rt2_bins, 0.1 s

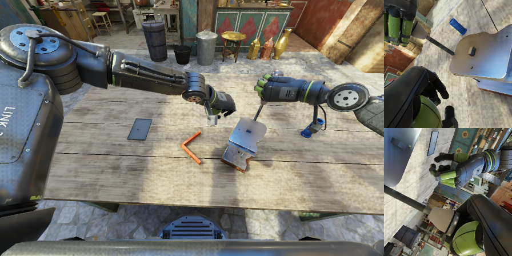R 533 -255 289, 94 8 -34, -11 99 -6, 0, tips 15 40 123, 21 48 124, 5 45 122, -12 47 122, -27 46 108. L 491 -121 181, 25 -6 -97, -28 95 -13, 5, tips 18 -33 107, 18 -61 108, 7 -44 74, -10 -40 66, -21 -39 59. Base. Head 0 50. Camera 99 -2 578, 64 0 -77, 0 -100 0

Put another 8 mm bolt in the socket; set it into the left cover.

0 128 128 128 128 128 128 255 128 128 128 128 128 128 128 128 128 128 128 128 128 128 128 128 128 128 128 128 128 243 128 128 128 128 128 128 128 128 128 128 128 128 128 128 128 128 128 128 128 128
